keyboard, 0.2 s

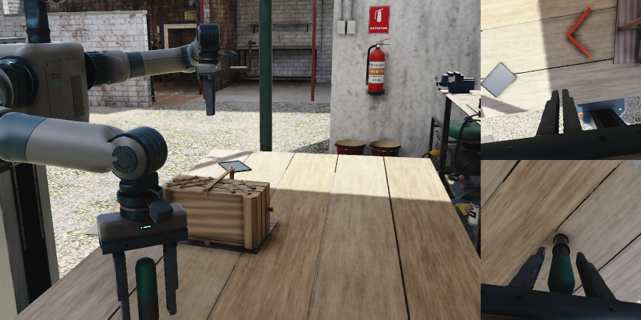R -154 436 692, 0 100 -1, -93 0 -38, 62. L -108 286 1683, -1 100 1, -24 1 -97, 7. Base. Camera 1329, 0 26 96, 100 2 0

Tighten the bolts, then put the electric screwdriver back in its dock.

R> d1 r39
